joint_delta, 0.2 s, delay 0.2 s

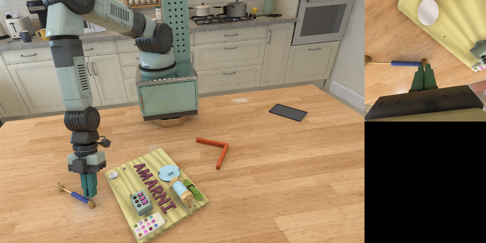R joints 41 56 10 111 -15 -9 -5, 455 -281 49, 41 -7 -91, 27 96 4, 6. Camera 945 -31 575, -84 8 -54, 13 99 -7

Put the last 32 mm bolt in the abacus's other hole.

R497512496495500493499494
